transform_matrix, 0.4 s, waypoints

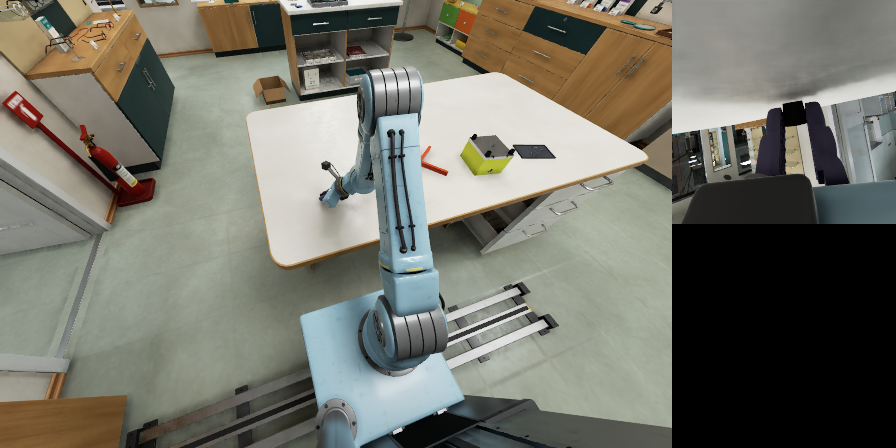R 579 28 781, 47 56 -69, -76 65 0, 17. Base. Camera 9 163 1408, 55 -17 -81, -30 -95 0
matrix: -0.446 -0.762 0.469 0.579 -0.522 0.647 0.555 0.028 -0.727 0.003 -0.687 0.781; gripper: 0.017
base: 0.000 0.000 0.000

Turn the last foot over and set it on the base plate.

matrix: -0.562 -0.762 0.320 0.582 -0.659 0.647 0.384 0.030 -0.500 0.005 -0.866 0.785; gripper: 0.000
